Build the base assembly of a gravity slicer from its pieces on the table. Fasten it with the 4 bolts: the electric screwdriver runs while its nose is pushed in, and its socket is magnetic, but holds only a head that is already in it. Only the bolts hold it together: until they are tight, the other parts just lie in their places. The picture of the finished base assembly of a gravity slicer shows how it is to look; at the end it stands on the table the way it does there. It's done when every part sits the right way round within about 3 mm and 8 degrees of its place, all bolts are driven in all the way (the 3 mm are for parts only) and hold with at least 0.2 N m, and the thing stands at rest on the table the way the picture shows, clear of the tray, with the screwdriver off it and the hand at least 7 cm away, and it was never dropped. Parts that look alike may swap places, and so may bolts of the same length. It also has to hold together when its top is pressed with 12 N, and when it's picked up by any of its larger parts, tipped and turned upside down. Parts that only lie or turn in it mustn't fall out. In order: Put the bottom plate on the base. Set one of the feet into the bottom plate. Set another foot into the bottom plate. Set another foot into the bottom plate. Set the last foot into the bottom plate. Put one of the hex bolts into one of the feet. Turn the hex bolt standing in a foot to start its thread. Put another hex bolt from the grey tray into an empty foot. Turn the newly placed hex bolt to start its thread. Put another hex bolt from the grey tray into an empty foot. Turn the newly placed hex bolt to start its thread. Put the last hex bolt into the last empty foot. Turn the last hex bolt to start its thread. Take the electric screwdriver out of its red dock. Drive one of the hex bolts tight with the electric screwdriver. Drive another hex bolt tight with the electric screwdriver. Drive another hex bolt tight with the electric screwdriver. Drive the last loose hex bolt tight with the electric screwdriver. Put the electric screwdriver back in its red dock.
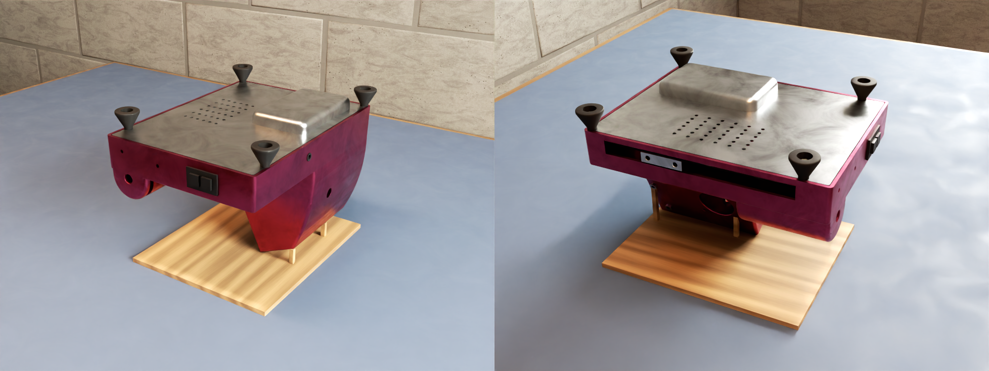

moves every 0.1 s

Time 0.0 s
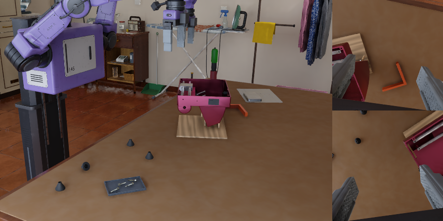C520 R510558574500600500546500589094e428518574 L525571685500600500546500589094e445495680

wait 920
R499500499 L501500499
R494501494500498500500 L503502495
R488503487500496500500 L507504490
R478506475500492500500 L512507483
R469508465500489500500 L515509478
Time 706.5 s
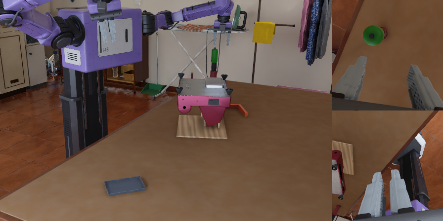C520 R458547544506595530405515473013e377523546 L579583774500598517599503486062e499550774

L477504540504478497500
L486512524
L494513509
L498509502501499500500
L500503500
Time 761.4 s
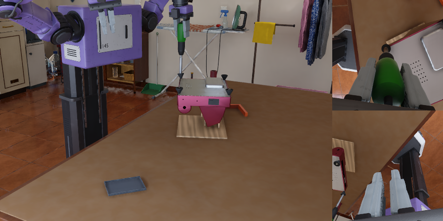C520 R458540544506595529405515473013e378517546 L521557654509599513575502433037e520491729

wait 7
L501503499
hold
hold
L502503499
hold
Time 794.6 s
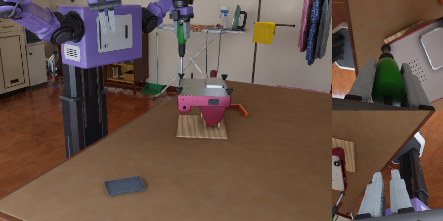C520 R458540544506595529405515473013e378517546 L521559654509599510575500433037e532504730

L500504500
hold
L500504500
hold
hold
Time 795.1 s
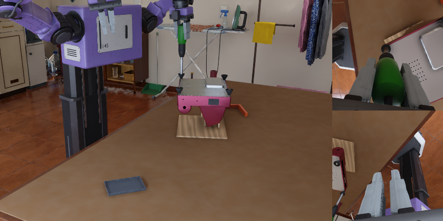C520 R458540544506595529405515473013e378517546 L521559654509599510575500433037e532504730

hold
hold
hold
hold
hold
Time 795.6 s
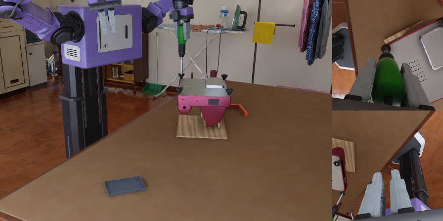C520 R458540544506595529405515473013e378517546 L521559654509599510575500433037e532504730

hold
L500503500
hold
hold
hold
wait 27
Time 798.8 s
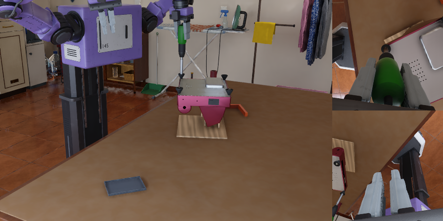C520 R458540544506595529405515473013e378517546 L521559654509599510574500433037e532504730

hold
hold
hold
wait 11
L500499500
L500491501
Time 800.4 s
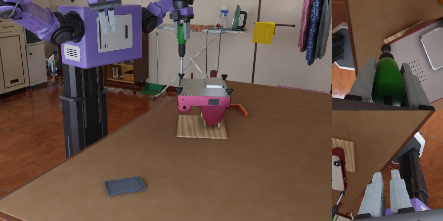C520 R458540544506595529405515473013e378517546 L521559654509599510575500433037e532504730

L500482497e498496498
L499473490500501500500
L498472476500503500500
L496481460500505500500
L495491445500507500500
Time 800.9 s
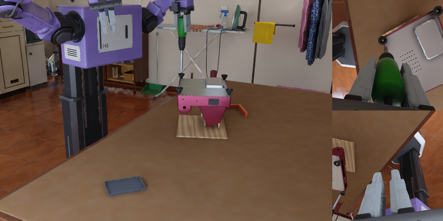C520 R458540545506595529405515473013e378517546 L521550646509599510572501431037e530499724

L495496437500508500500
L495498433499509500500
L494498433499509500500e498496436
L494498433499509500500
L494498433499509500500
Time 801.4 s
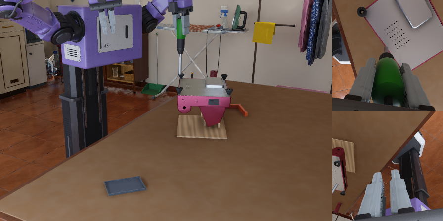C520 R458540544506595529405515473013e378517546 L519549618510599510563501423037e529494697

L494499434499508500500
L494499437499508500500
L495501448499507499500
L496504463499505499500
L498506479e498509480
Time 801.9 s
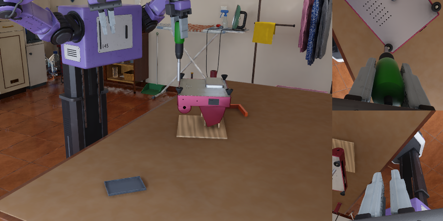C520 R458540544506595530405515473013e378517546 L516550596511599509555501417037e523497674

hold
L500501498499501500500
hold
L500499500
hold
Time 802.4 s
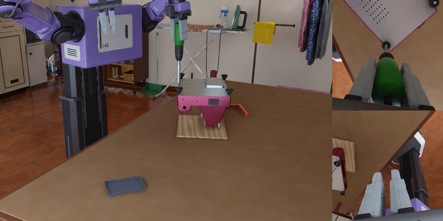C520 R458540544506595530405515473013e378517546 L516551594511599507554500416037e523498672

hold
hold
hold
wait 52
L500501501
L502506503
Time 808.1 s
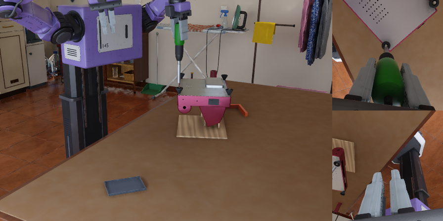C520 R458540544506595530405515473013e378517546 L516551594511599507554500416037e523498672

L503510504
L502511504
L501509502
L500508501
L499507500
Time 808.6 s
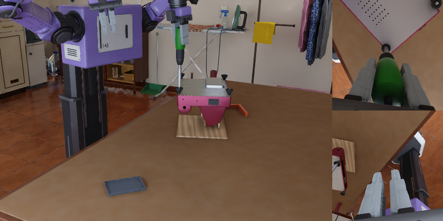C520 R458540544506595530405515473013e378517546 L517556595511599507554500416037e525500673

L499507500
L500507500
hold
hold
hold
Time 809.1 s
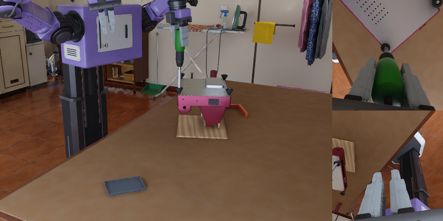C520 R458540544506595529405515473013e378517546 L517557595511599506554499416037e526500673

hold
L502504501
hold
L500505499
hold
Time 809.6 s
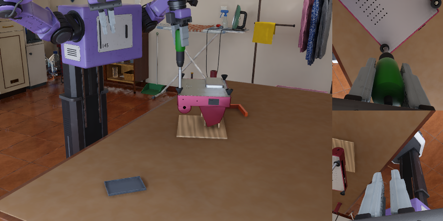C520 R458540544506595530405515473013e378517546 L517557594512599505554498416037e526500673

hold
hold
hold
hold
hold
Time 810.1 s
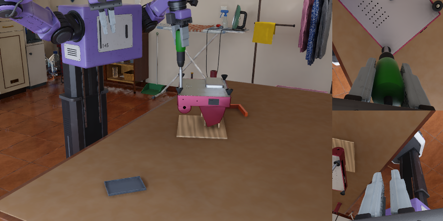C520 R458540545506595529405515473013e378517546 L518557595513599509555500416037e525500672

L497504499
hold
hold
hold
L500506504
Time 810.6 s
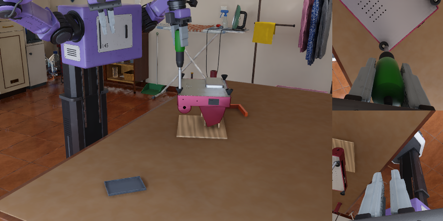C520 R458540544507595530405515473013e378517546 L517557594511599504554497416037e527500674

hold
hold
hold
hold
hold
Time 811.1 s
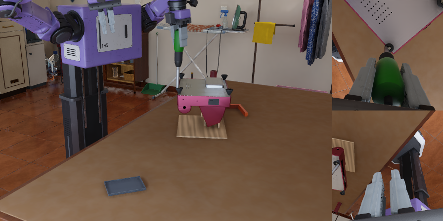C520 R457540545507595529405515473013e378517546 L516558596510599509555503416037e525500672

hold
L500505497
L498504499
hold
hold
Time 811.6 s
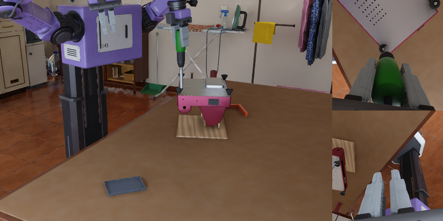C520 R458540544506595530405515473013e378517546 L517558594514599505555497416037e526500673

L499505503
hold
hold
L501506504
hold
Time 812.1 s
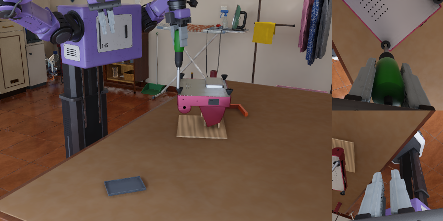C520 R457540544507595530405515473013e378517546 L516558595509599505555499416037e527501674

L504507502
L504506499
hold
hold
L500505497
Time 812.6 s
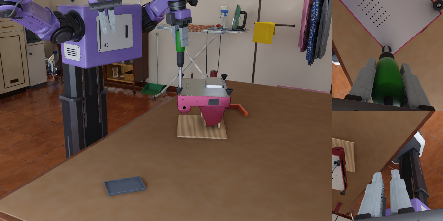C520 R458540545506595529405515473013e378517546 L518558596513599509555500416037e525500672

hold
hold
hold
L498505502e412442493
hold
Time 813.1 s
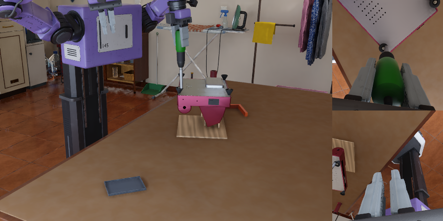C520 R458540544506595530405515473013e378517546 L517558594513599504554496416037e524497674

hold
L510505504
hold
hold
hold
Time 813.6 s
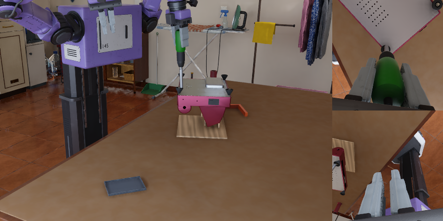C520 R458540544506595529405515473013e378517546 L518558595513599507555499416037e503485672

L497505501
hold
hold
hold
L499505501
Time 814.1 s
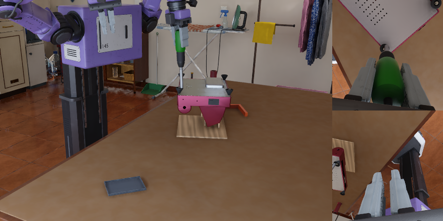C520 R458540544506595530405515473013e378517546 L517558595513599506555498416037e503485672

hold
hold
hold
hold
hold
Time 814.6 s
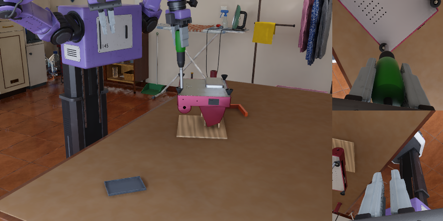C520 R458540544506595530405515473013e378517546 L517558594513599505555497416036e503485673

hold
hold
hold
hold
hold
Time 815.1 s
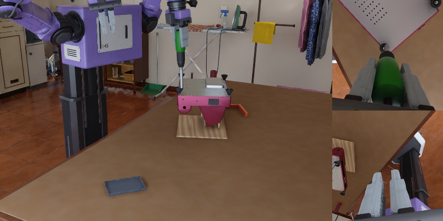C520 R458540544506595530405515473013e378517546 L517558595513599506555498416037e503485672

Le492499495
hold
L499503502
L498501502
hold
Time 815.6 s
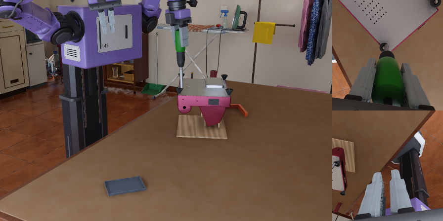C520 R458540544506595530405515473013e378517546 L517557595513599505555497416037e500484672

hold
hold
hold
hold
hold
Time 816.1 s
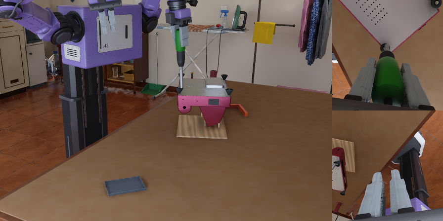C520 R458540544506595530405515473013e378517546 L517557595513599506554498416037e500484672

hold
hold
hold
hold
L499504501
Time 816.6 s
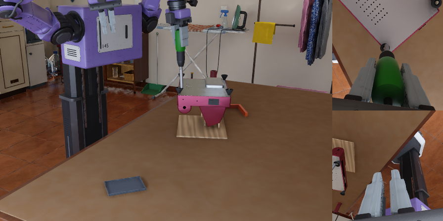C520 R458540544506595529405515473013e378517546 L517557595513599506554499416037e500484672

L499505501
hold
L499505502
hold
L499505502
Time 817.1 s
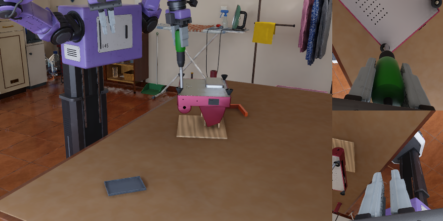C520 R458540544506595529405515473013e378517546 L517558595513599506554498416037e500484672

hold
hold
L499505501
hold
hold
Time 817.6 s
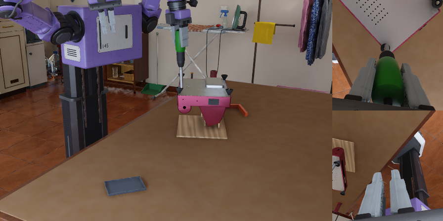C520 R458540544506595529405515473013e378517546 L517558595513599507555499416037e500484672

L499506501
hold
L499505502
L500505502502500502490
hold
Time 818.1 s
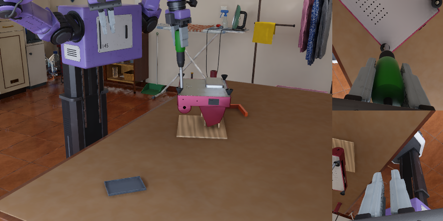C520 R458540544506595529405515473013e378517546 L517558595513599506555498416037e500484672

L500506501
hold
hold
hold
hold
